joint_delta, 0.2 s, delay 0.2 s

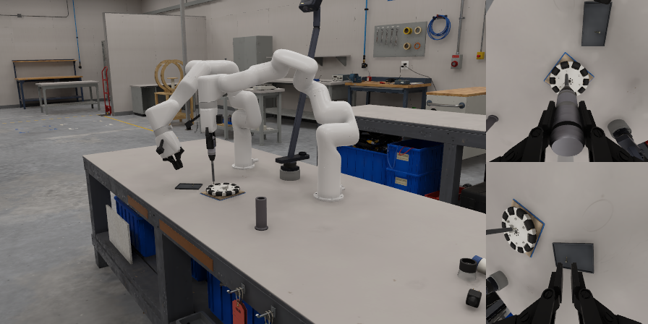R joints 10 17 -2 115 28 62 -49, 515 -184 877, -22 38 -90, 59 -68 -44, 12. L joints 112 41 -90 104 42 81 -29, 429 -10 993, -3 1 -100, -67 -74 2, 34. Camera 1299 1582 1344, -53 -82 -24, -84 55 -2

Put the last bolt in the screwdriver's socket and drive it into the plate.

R526469486541501455676500 L500500499499500501500467
